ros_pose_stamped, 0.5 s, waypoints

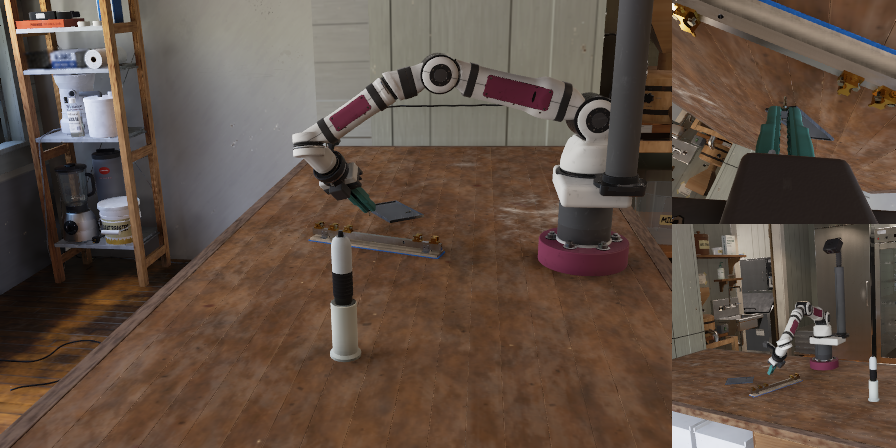R 445 -68 85, -36 -63 -69, 93 -21 -29, 6. Camera 206 1356 516, 20 -93 -31, -98 -20 -4
pose: {position: {x: 0.4446, y: -0.0684, z: 0.0853}, orientation: {x: 0.684, y: 0.615, z: -0.373, w: 0.122}}
gripper: {position: 0.0061}

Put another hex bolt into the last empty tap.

pose: {position: {x: 0.3717, y: -0.0118, z: 0.0853}, orientation: {x: 0.650, y: 0.537, z: -0.481, w: 0.239}}
gripper: {position: 0.0038}
